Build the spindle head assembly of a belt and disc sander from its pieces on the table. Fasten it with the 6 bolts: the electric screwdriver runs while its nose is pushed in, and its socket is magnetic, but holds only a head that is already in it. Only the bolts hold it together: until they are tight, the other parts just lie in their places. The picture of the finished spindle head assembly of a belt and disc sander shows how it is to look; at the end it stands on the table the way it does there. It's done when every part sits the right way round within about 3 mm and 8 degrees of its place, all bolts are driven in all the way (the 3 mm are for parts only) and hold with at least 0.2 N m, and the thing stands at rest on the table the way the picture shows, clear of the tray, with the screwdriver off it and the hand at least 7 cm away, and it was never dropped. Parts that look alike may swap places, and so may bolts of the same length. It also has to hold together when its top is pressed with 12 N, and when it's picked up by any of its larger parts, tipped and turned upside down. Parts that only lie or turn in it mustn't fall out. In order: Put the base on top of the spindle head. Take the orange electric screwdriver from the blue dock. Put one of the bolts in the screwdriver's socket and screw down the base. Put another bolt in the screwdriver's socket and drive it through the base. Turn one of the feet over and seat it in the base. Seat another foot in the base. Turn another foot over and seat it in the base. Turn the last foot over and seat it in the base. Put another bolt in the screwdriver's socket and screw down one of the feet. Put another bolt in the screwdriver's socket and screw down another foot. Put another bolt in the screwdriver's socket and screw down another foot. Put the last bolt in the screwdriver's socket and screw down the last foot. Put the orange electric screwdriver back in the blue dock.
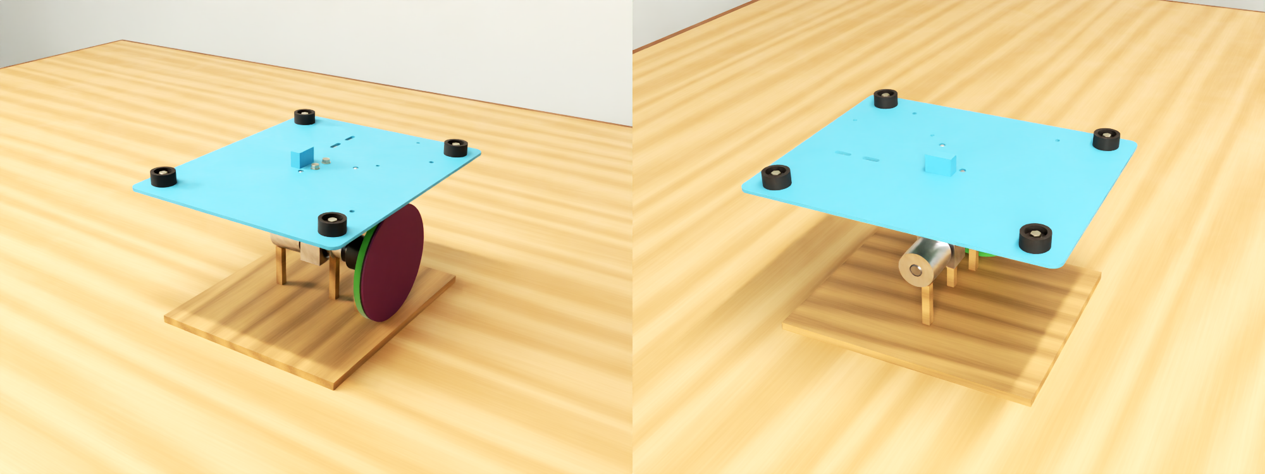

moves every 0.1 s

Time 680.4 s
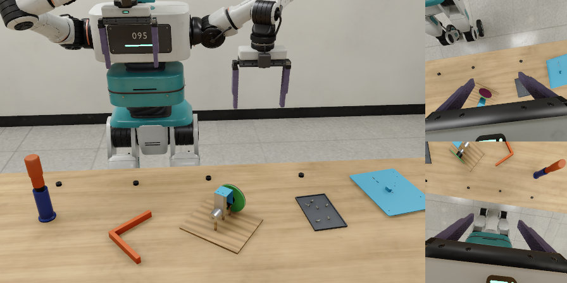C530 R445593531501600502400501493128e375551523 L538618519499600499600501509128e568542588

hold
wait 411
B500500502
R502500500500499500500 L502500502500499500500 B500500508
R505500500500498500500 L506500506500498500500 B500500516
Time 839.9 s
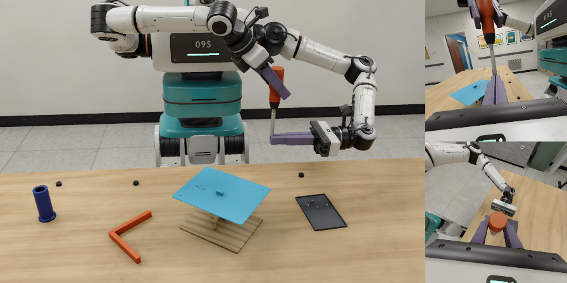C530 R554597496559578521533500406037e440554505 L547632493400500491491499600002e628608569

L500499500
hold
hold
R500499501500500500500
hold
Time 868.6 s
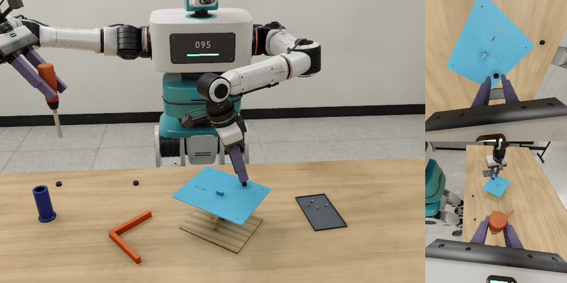C530 R413590476562578489482500402037e363574552 L525645468532594507476501597030e565578509

hold
L499500500500500499500
hold
hold
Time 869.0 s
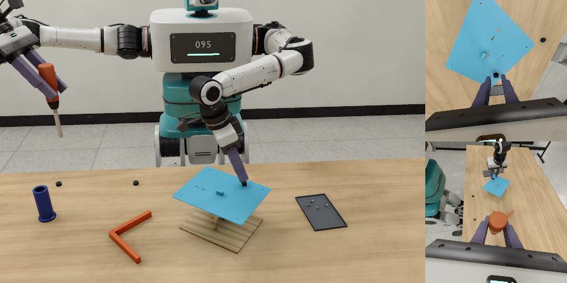C530 R413589476562577489482500402037e363574552 L525645468537593508476501597030e561577509

L500500501
hold
hold
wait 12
L500501500
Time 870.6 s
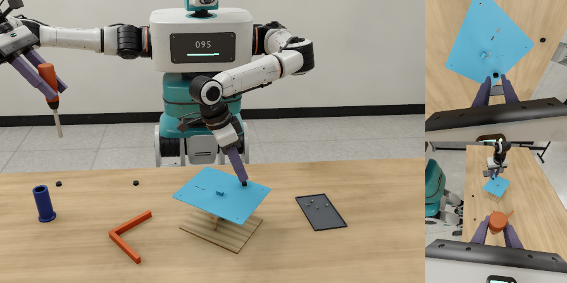C530 R413589476562577489482500402037e363574552 L525645468536593508476501597030e561577509

L500505499
L500509499
L500512500500501500500
L500512500
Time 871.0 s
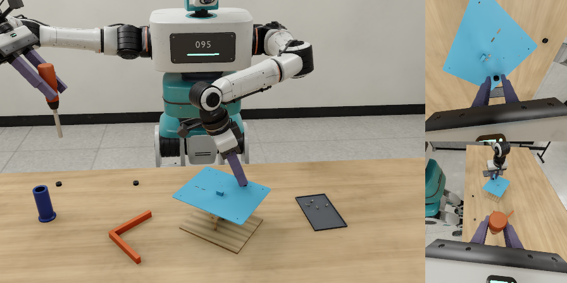C530 R413590476562577489482500402037e363574552 L525649468536593508477501597030e561579509

L500511501
L500509501
hold
L500501500
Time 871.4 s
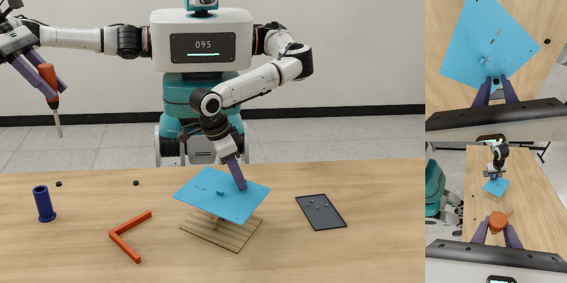C530 R413589476562577489482500402037e363574552 L525653468536593508477501597030e561581508

L499500500500500500470
hold
hold
hold
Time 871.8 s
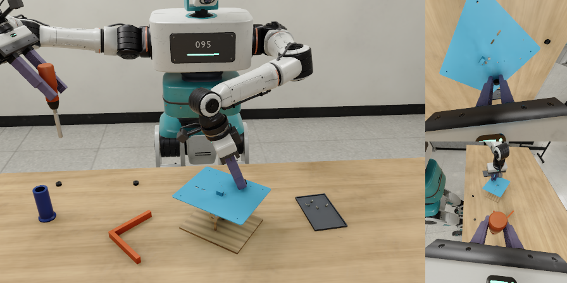C530 R413590476562577489482500402037e363574552 L525653468537593508477501597017e561581508

hold
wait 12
L500497500
L500491500
L498488502499500504500
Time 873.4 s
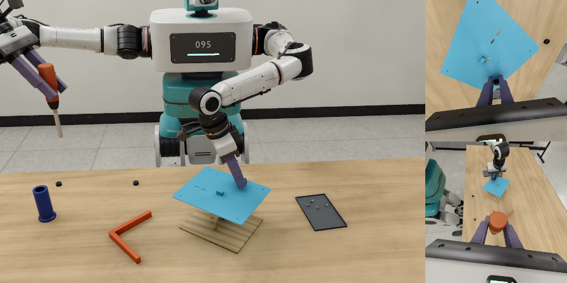C530 R413590476562577489482500402037e363574552 L524652468536593508477501597017e561580508

L494487506496499511500
L489491509493498520500
L483497513490498531500
L478500516488498538500
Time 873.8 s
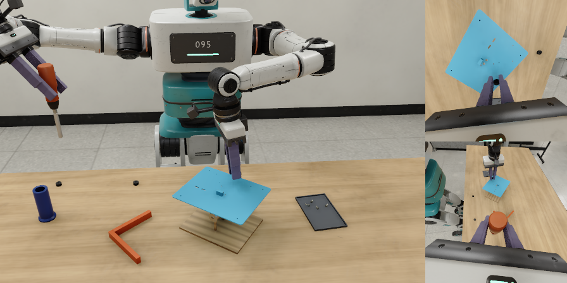C530 R413590476562577489482500402037e363574552 L521647471515599499475504597017e581579513

L478500516488498541500
L478499516489498541500
L477499516490499542500
L477497517490499542500e548539554
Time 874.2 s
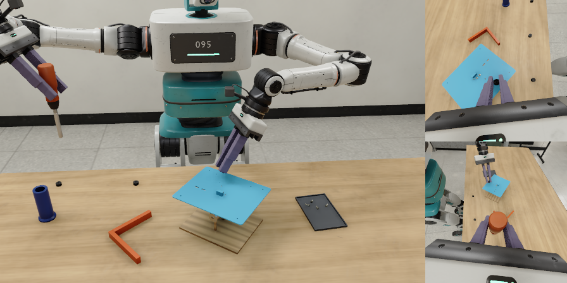C530 R413589476562577489482500402037e363574552 L510647479449584479468504595017e610595531

L480493519490499541500
L485494517491500536500
L490500511493500528500
L495506505495499517500
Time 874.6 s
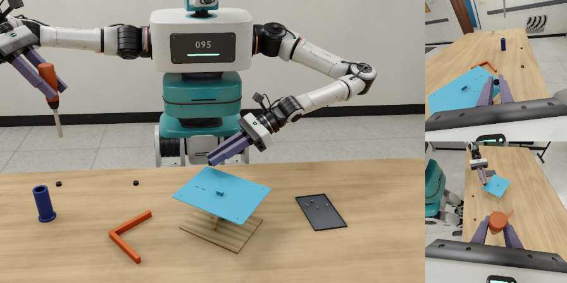C530 R413589476562577489482500402037e363574552 L504645486417547471467500594017e621609551

L499511502498499507500
L499511501
L499506500500500500500
L500502500
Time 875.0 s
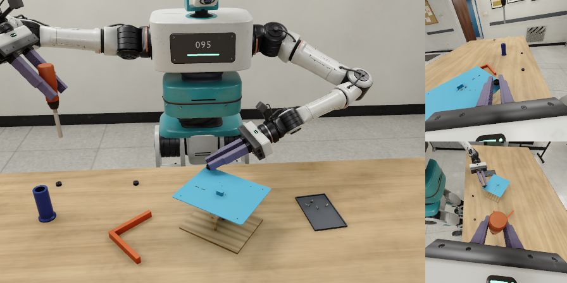C530 R413589476562578489482500402037e363574552 L503649487413537469466499594017e621614553

hold
hold
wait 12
L500501500
L500503500
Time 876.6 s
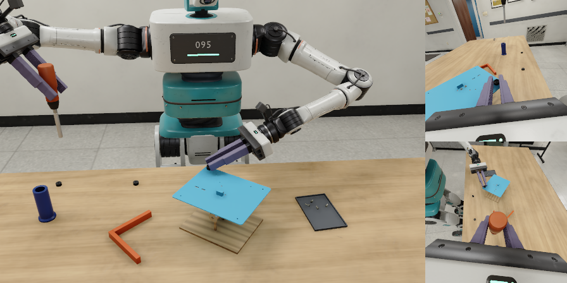C530 R413589476562577489482500402037e363574552 L503650487413537469466499594017e621614553

L499505500
L499505500
hold
L500501500
L500501500500500500515
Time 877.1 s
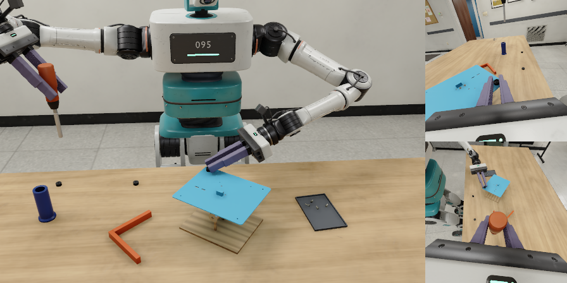C530 R413589476562577489482500402037e363574552 L503651487413537469466499594017e620615553

L500501500500500500511
hold
hold
hold
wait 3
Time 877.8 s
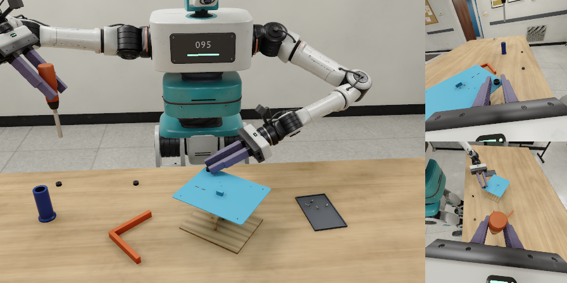C530 R413589476562577489482500402037e363574552 L503651487413537469466499594028e620615553

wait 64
L500499500
L500495500
L500489502500500499504
L499486510501501495500
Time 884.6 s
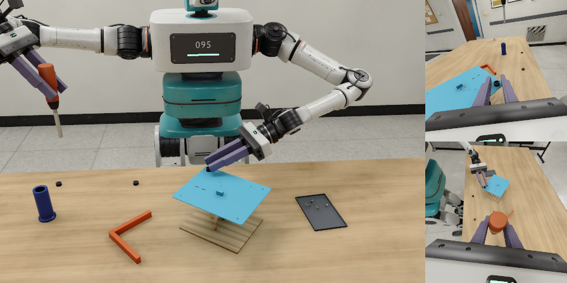C530 R413589476562577489482500402037e363574552 L503649487413538469466500594028e621613553

L497487521502503489500
L495501534504506480500
L495519542505508474500
L498534538506508472500
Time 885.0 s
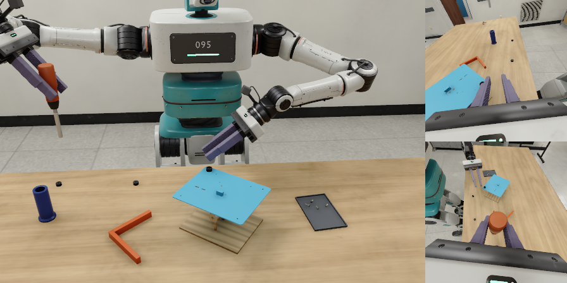C530 R413590476562578489482500402037e363574552 L501649501424562478474503597032e620604546

L501543530506508472500e473498462
L501542526506508475500
L500536523506508479500
L500525517504506485500
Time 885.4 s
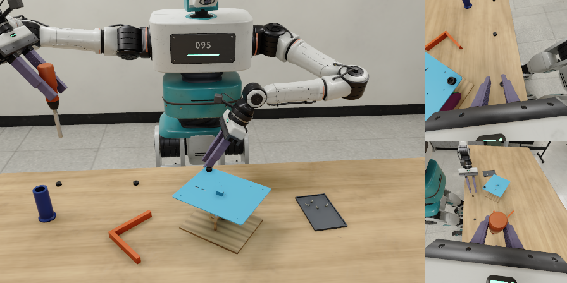C530 R413590476562578489482500402037e363574551 L500667513451587492487502599032e607604531

L500515510502503490500
L500507504501501495500
hold
L500500501
hold
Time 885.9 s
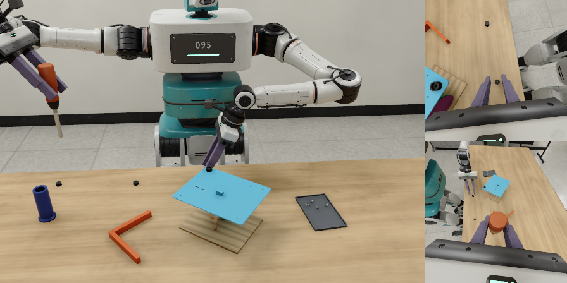C530 R413589476562577489482500402037e363574551 L500671515459591495490501600032e602605527

hold
hold
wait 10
L501504500
L501510500
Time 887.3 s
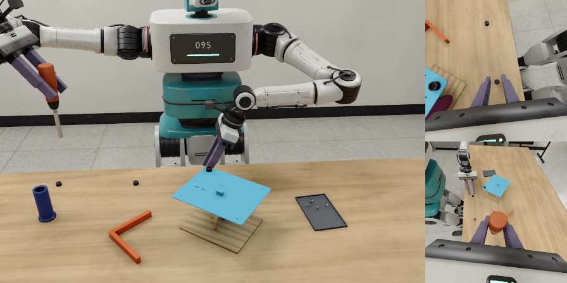C530 R413589476562577489482500402037e363574552 L500672515459591495490501600032e603605527

L501515500
L501518500
L500515499
L500510499
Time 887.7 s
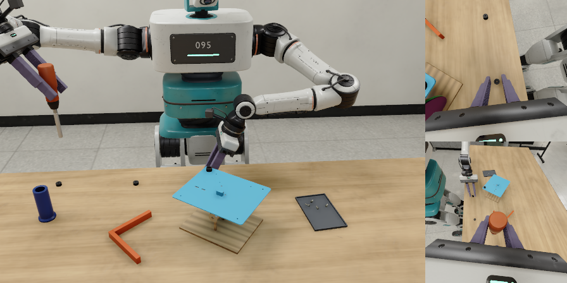C530 R413589476562577489482500402037e363574552 L500679515459591495490501600032e602609528

L500506500
hold
hold
L500500500500500500468
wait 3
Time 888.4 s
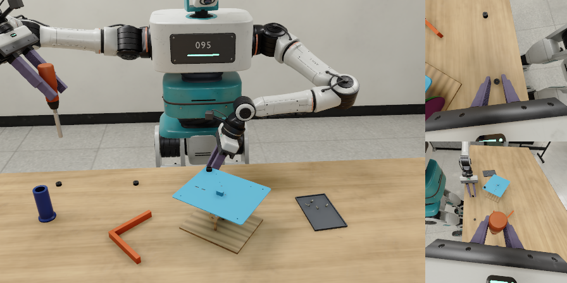C530 R413589476562577489482500402037e363574551 L500680515459591495490501600032e602610528

hold
hold
hold
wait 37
L500497501
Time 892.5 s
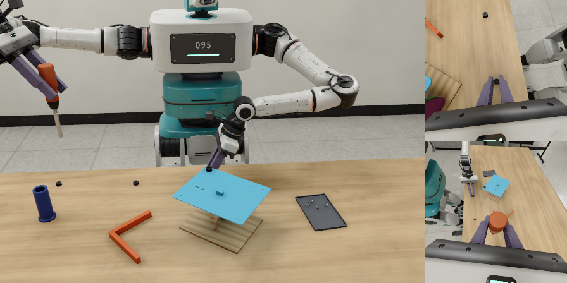C530 R413589476562577489482500402037e363574551 L500680515459591495490501600017e602610528

L500491501
L501482501e501487497
L500473502
L499470501
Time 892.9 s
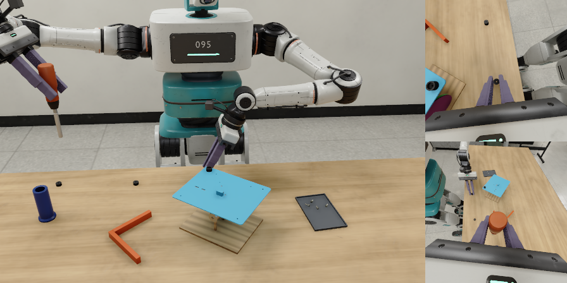C530 R413589476562577489482500402037e363574552 L500671516459591495490501600017e603605527

L499477500
L499486500
L500494500
hold
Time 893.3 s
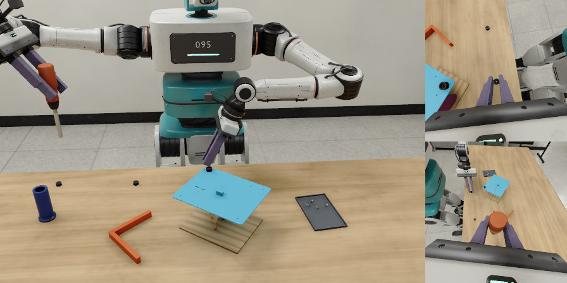C530 R413590476562577489482500402037e363574552 L500665516459591495490501600017e603602526

hold
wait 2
R499499501 L499500500500501500500 B500500497
R496499503500501500500 L497500500 B500500489
R491499507500502500500 L494500499500502500500 B500500480
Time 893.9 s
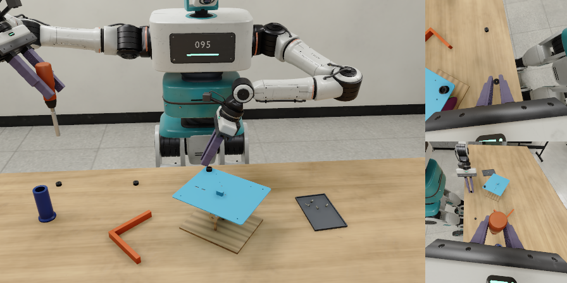C530 R409590479562578487479501402037e362574554 L497666515459591497494500600017e601602524

R487499511500503500500 L491500499500503500500 B500500471
R485499512500504500500 L490499500500504500500 B500500462
R486499513500504500500 L490499501500504500500 B500500454
R487499513500503500500 L490500501500503500500 B500500447
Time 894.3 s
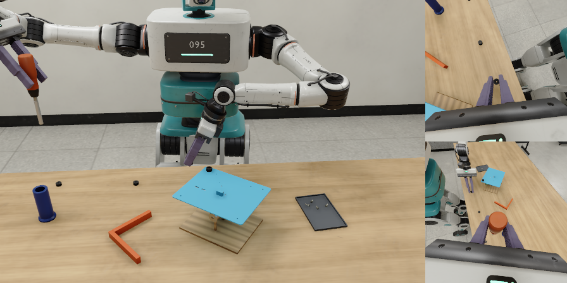C530 R390589497558578476461500408037e357578575 L483666516459591505512500599017e589602510

R489500513500503500500 L491500502500503500500 B500500441
R491500512500503500500 L493500502500503500500 B500500436
R493499511500502500500 L493500502500503500500 B500500431
R494499510500502500500 L494500502500502500500 B500500426
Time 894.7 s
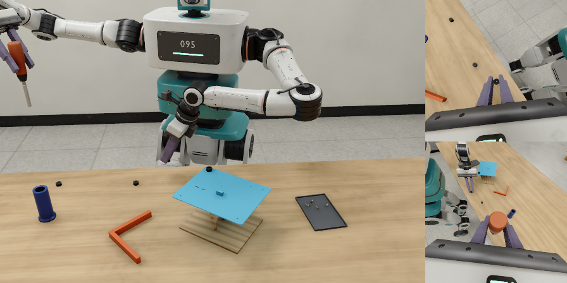C530 R372590522552577464442500418037e356581607 L467666520461591514533500594017e566602492

R495499510500502500500 L495499502499502500500 B500500423
R496499508500502500500 L496499502 B500500422
R498499505 L498500501500501500500 B500500421
R500499503 L499500501 B500500421
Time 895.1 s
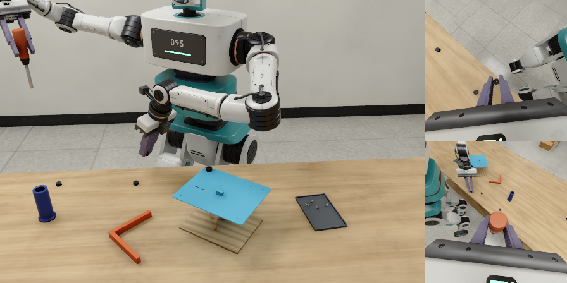C530 R356590562539577450421500439037e365583643 L446666532467591524560500580017e537602478

B500500422
R500499500 L501500500 B500500425
R501499497 L502500499 B500500428
R501499494501499500500 L502500498500499501500 B500500432
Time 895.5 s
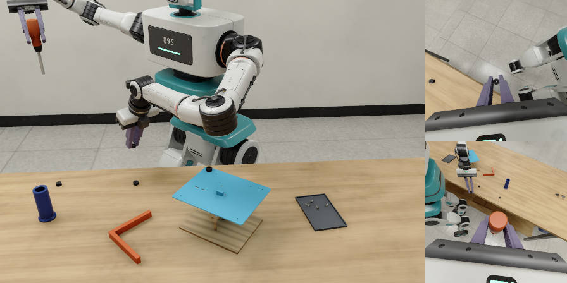C530 R352589590527577443410500457037e380583672 L435665543473591530575500566017e509602471

R500500492501498500500 L503500496500498501500 B500500437
R500499490500498500500 L504500495500498500500 B500500443
R499499487499498500500 L504500495500498500500 B500500450
R499499486500497500500 L504500494500497500500 B500500458
